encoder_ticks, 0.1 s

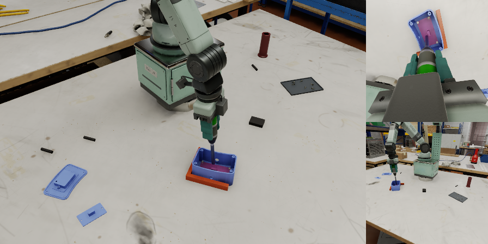R joints 59 39 42 123 -37 32 -15, 366 -179 178, 4 10 -99, 40 -91 -8, 35. Camera 875 -688 816, -59 48 -65, 63 78 0
2725,2487,2527,3448,1624,2414,1875,35

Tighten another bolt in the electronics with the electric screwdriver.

2648,2460,2466,3466,1577,2404,1948,0
